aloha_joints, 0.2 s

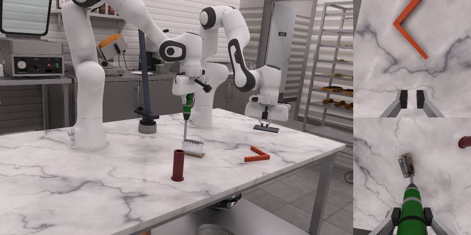R joints 74 -14 -28 145 -9 47 37, 364 -42 1009, 0 1 -100, 26 -96 -1, 35. L joints 56 11 -50 145 17 29 -68, 519 329 891, 0 0 -100, -86 -50 0, 14. Camera 1328 -910 1257, -74 62 -25, 63 77 6
[0.975, 0.187, -0.869, 2.529, 0.302, 0.510, -1.195, 0.18, 1.298, -0.237, -0.493, 2.538, -0.150, 0.812, 0.650, 0.44]

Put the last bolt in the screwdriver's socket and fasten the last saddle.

[0.975, 0.187, -0.869, 2.529, 0.302, 0.510, -1.195, 0.18, 1.299, -0.235, -0.491, 2.540, -0.148, 0.809, 0.652, 0.00]
